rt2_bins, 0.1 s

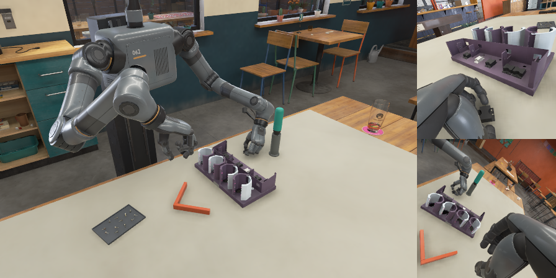R 540 -260 293, 0 1 -100, 34 94 1, 23, tips 17 27 123, 25 66 125, 6 66 125, -13 40 67. L 441 244 2, -32 -29 -90, -72 69 4, 22, tips 18 -18 108, 26 -70 109, 6 -44 74, -13 -40 65. Base. Camera 1042 -695 731, -57 64 -51, 75 66 -1

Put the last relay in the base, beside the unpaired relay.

0 128 128 128 128 128 128 193 128 128 128 128 128 128 128 128 128 128 128 128 129 128 135 128 128 128 203 128 128 128 128 128 128 128 128 128 128 128 128 128 128 128
